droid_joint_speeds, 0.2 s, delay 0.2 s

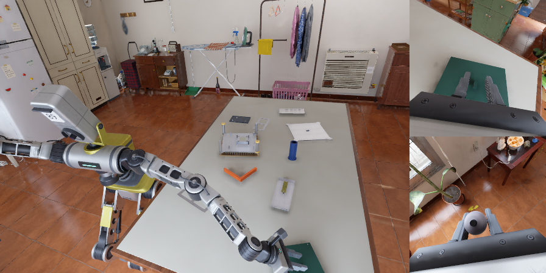R joints 135 58 -110 121 -96 96 -88, 433 -291 239, 46 -33 -82, -58 -82 0, 35. L joints 64 78 -86 30 -135 56 87, 231 900 49, -29 79 -54, 94 34 0, 34. Torso joints 271. Base. Camera 756 785 873, -81 -28 -52, -27 96 -9

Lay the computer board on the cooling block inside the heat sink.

[0.00, 0.00, 0.00, 0.00, 0.00, 0.00, 0.00, 0.87, -0.06, -0.08, 0.00, -0.13, 0.05, -0.07, -0.01, 0.69, 0.000, 0.000, 0.000, 0.00]
